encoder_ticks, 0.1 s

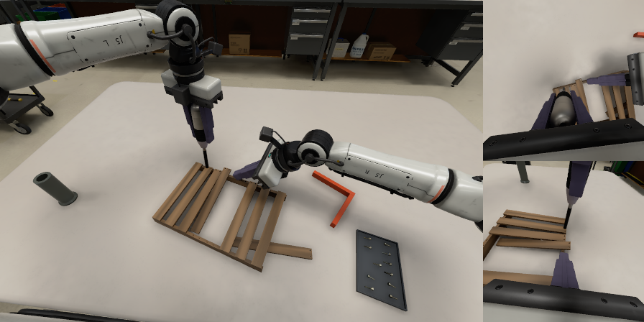R joints 67 29 -85 94 -104 42 -11, 510 58 41, 22 65 -72, 95 -31 1, 0. L joints 99 30 -94 79 -84 89 26, 545 159 160, 4 -1 -100, -40 -92 0, 36. Torso joints 303. Base. Head 6 48. Camera 146 8 510, 67 7 -74, 11 -99 0
2809,2374,1086,3112,869,2528,1924,0,3169,2386,977,2949,1094,3066,2341,36,303,0,0,2048,2121,2594

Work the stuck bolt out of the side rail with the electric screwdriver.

2796,2361,1074,3087,867,2528,1914,0,3160,2401,991,2936,1117,3058,2316,0,302,0,0,2048,2121,2594
